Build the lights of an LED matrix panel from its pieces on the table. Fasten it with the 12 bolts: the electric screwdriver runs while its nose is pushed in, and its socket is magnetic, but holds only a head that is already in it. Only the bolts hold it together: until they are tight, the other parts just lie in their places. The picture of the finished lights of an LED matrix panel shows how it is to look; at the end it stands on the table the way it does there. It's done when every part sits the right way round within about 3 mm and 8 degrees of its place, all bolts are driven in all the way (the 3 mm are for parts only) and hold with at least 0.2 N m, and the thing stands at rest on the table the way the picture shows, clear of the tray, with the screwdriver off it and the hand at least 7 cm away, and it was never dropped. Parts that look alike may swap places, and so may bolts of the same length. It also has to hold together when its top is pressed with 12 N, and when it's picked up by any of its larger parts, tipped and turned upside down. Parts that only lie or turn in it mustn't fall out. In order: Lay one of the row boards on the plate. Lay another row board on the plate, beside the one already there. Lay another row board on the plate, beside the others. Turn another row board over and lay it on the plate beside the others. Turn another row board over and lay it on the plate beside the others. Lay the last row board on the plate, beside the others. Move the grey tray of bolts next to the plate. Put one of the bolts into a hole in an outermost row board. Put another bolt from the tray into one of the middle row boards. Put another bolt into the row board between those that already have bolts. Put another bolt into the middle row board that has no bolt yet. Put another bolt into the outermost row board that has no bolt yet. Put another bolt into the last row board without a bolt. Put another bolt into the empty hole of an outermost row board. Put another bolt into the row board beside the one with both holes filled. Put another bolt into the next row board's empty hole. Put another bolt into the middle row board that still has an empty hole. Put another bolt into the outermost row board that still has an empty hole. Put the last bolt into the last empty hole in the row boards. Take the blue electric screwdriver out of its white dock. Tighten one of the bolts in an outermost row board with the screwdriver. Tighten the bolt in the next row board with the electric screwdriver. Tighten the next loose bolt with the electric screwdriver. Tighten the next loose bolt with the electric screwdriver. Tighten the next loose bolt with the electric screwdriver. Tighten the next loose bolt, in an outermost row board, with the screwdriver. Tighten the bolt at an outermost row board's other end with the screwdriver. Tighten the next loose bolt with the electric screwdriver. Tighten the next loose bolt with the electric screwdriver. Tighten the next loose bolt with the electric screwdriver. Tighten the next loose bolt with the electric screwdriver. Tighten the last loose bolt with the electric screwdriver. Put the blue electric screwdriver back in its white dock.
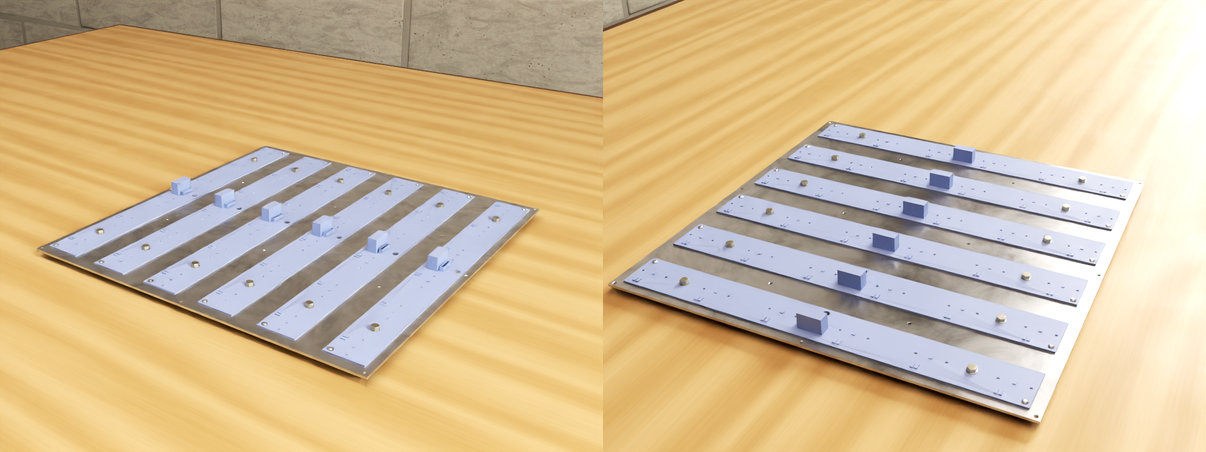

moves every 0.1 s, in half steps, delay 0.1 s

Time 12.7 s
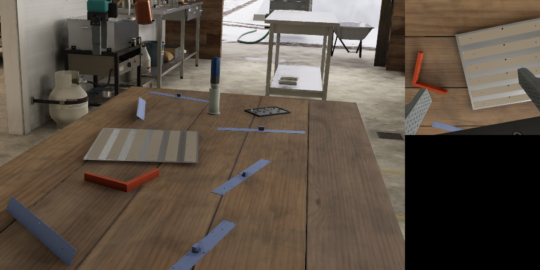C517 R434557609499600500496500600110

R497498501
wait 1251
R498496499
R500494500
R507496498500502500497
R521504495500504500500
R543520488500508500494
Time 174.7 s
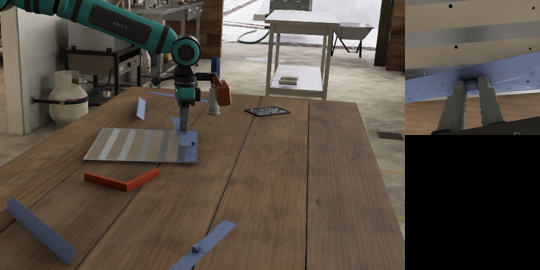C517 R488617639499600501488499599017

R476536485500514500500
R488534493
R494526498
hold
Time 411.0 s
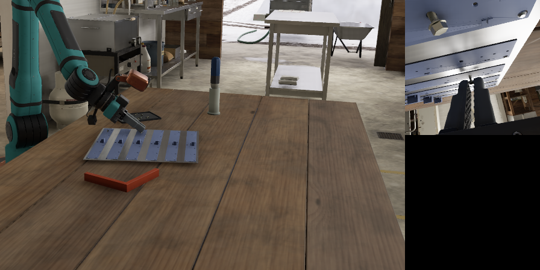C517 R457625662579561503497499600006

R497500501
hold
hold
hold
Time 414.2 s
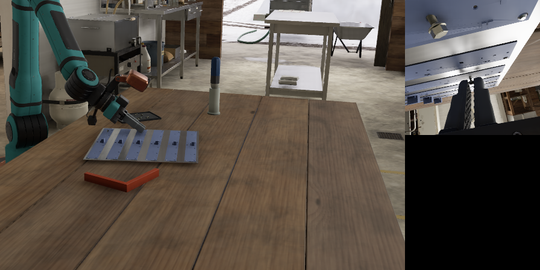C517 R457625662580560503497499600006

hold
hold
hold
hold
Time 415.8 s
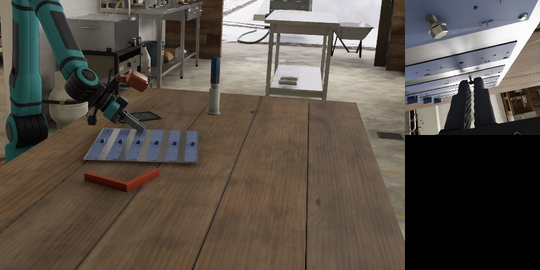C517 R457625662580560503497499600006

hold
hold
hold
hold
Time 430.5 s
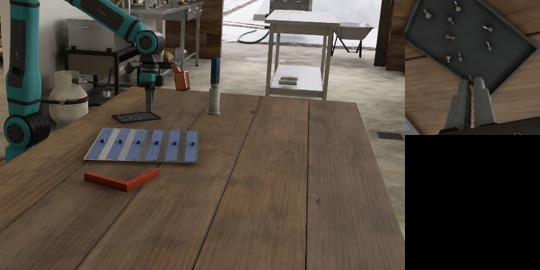C517 R457621712501599486518513597006

R483480438499494470500
R477488419500492460500
R471494406500490453500
R469492399499490451500
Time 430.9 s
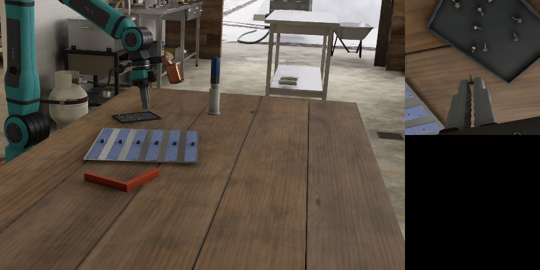C517 R454618702517598488517509598006

R471494395499490451500
R473492394499490451500
R473492396501488451500
R471492395501488451500
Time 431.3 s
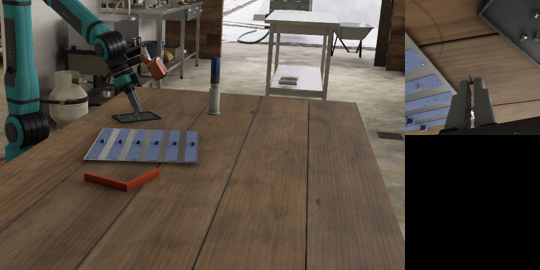C517 R451617687541591490513505599006

R468494396501488451500
R468496403501488451500
R473502417499490457500
R481510435498492465500
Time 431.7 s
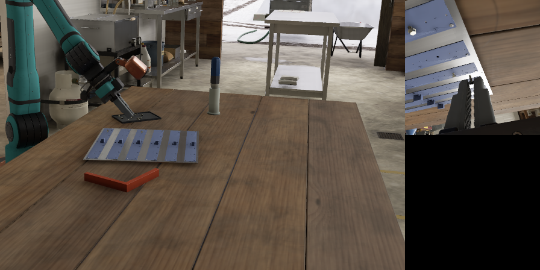C517 R446617671564576496507500600006

R489522460498496478500
R494530481
R498528493500498496500
R498518499
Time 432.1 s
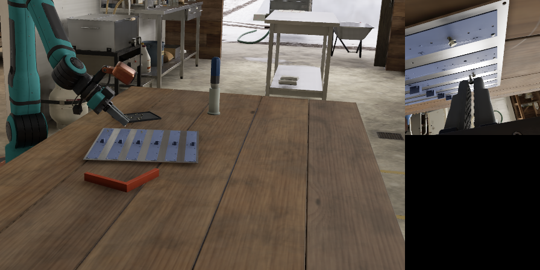C517 R444621662576565498504499600006

hold
hold
hold
hold
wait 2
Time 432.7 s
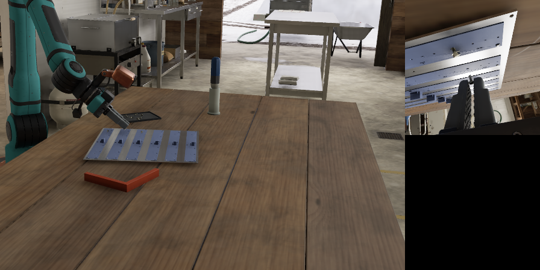C517 R444622662576565498503499600006

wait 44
R497500501
R497502501501500498500
R496504500
R494506500500500496500
R494506500
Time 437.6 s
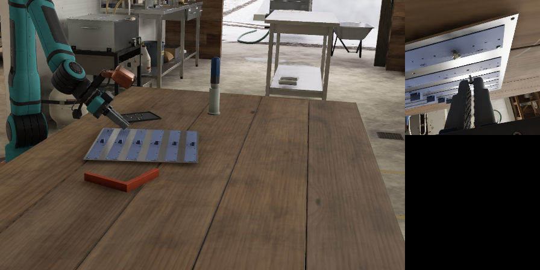C517 R444623662576565498503499600006

R495506502
R497504503
R497504503
hold
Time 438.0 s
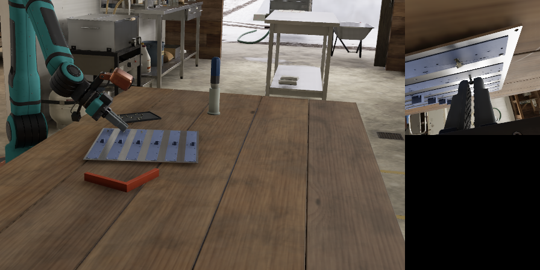C517 R443624662577564498503499600006

R497504503
hold
hold
R499504502
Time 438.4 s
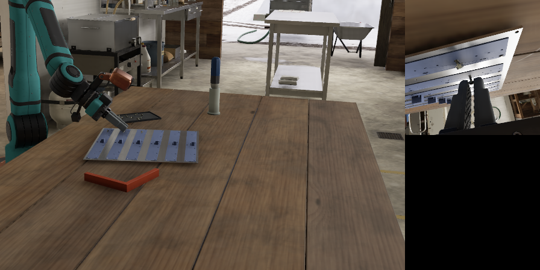C517 R443624662578563498503500600006

hold
hold
hold
hold
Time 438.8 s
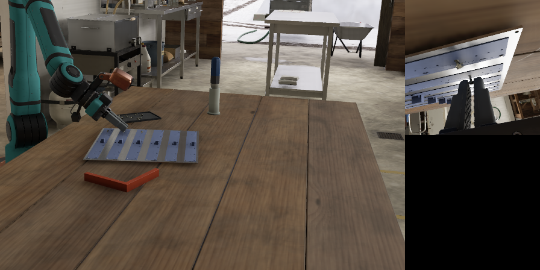C517 R443624662578563498503500600006

hold
R499506504
hold
hold
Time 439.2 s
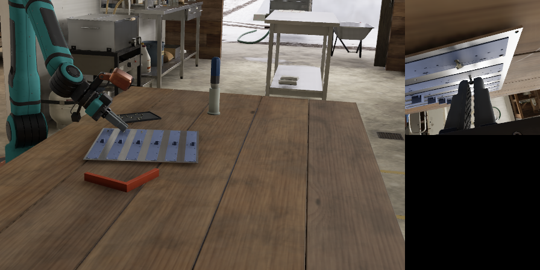C517 R443624662578563498503500600006

hold
hold
hold
hold
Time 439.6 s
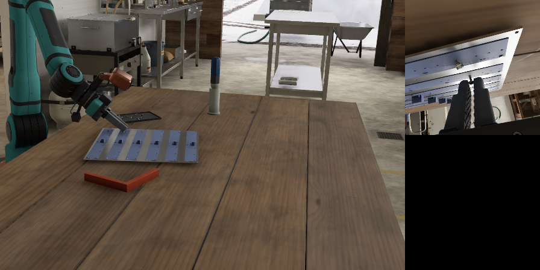C517 R443624662578563498503500600006

hold
hold
hold
hold
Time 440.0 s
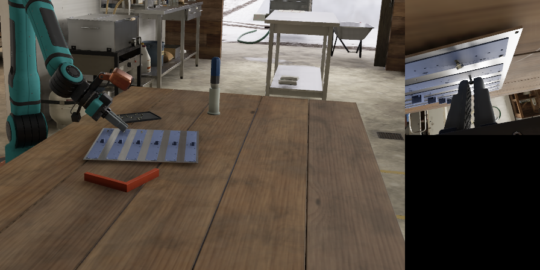C517 R443624662578563498503500600006

hold
hold
hold
R499504504
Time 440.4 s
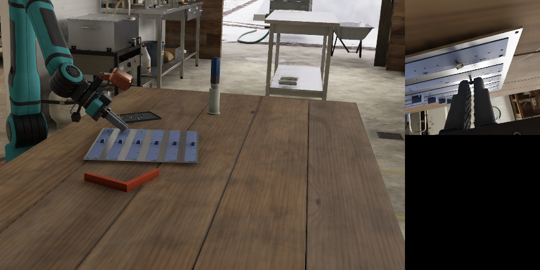C517 R443624662578563498503500600006

hold
hold
R499502502
hold
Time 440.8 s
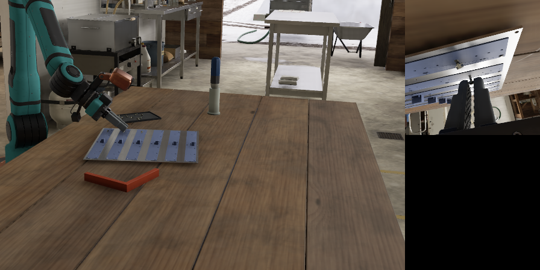C517 R443624662578563498503500600006

hold
R501504503
R504504501
hold
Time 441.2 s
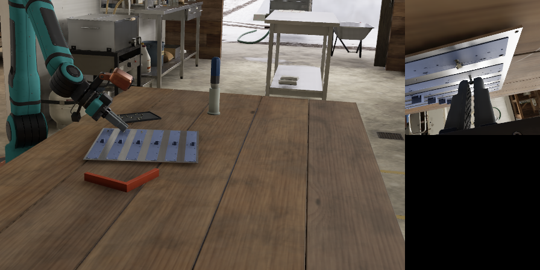C517 R443624662577563498503500600006

hold
hold
R504506501
hold
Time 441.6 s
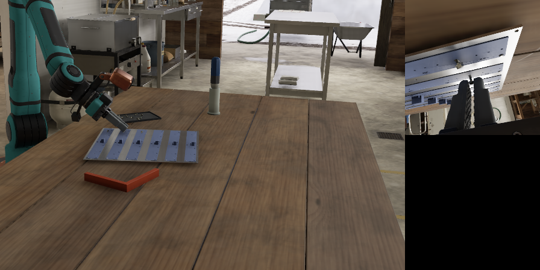C517 R443624662577563498503499600006

R503506503
hold
hold
hold
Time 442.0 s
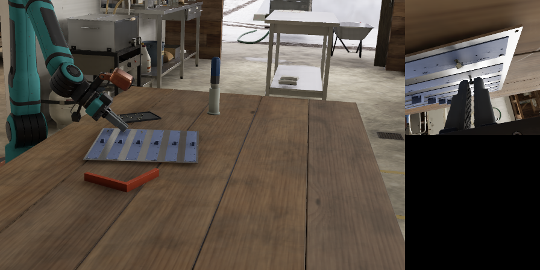C517 R443624662577563498503500600006

hold
hold
hold
hold
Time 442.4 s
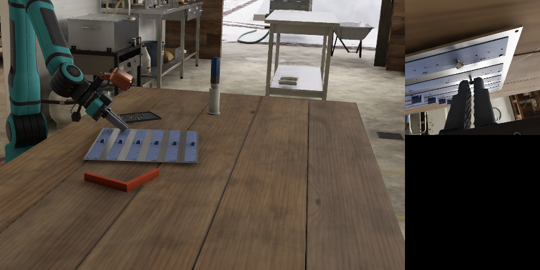C517 R443624662577563498503500600006

hold
hold
hold
hold
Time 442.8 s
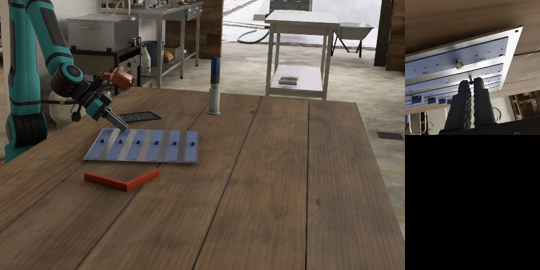C517 R443624662577563498503500600006

hold
R502506501
hold
R499506502
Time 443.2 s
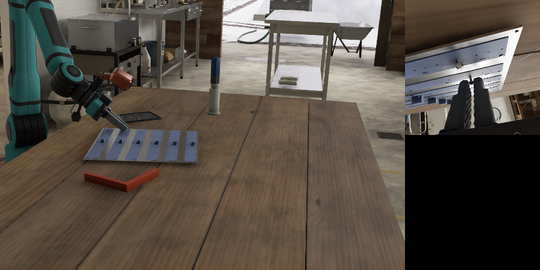C517 R443624662577563498503500600006

hold
R497506503
hold
hold
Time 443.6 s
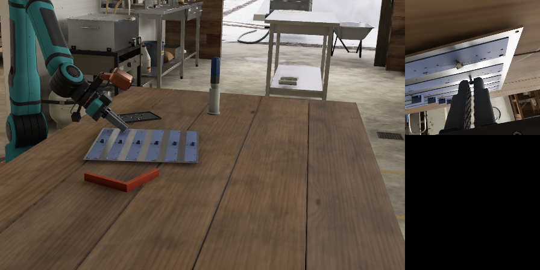C517 R443624662578563498503500600006

hold
hold
hold
hold
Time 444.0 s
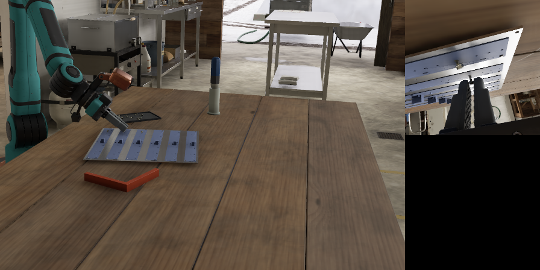C517 R443624662578563498503500600006

hold
hold
hold
hold
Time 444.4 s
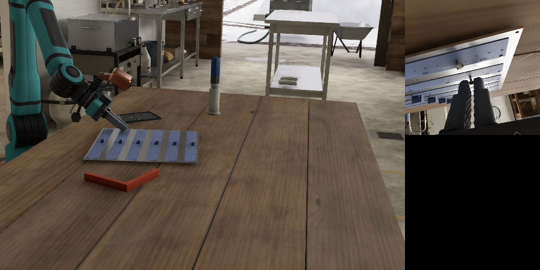C517 R443624662578563498503500600006

hold
hold
hold
R497506501
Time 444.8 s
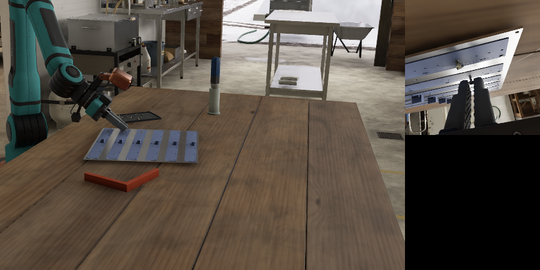C517 R443624662578563498503500600006

R497504501
hold
R498504499
hold
